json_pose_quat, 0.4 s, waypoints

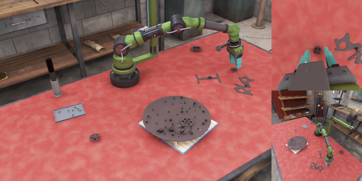R 279 573 45, 6 20 -98, 97 -25 0, 50. Camera 1238 -579 917, -72 37 -59, 50 87 -6
{"arm": {"position": [0.279, 0.573, 0.045], "rotation": [0.064, -0.787, -0.608, -0.085], "gripper": 0.050}}

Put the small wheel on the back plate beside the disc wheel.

{"arm": {"position": [0.281, 0.573, 0.016], "rotation": [0.064, -0.787, -0.608, -0.086]}}
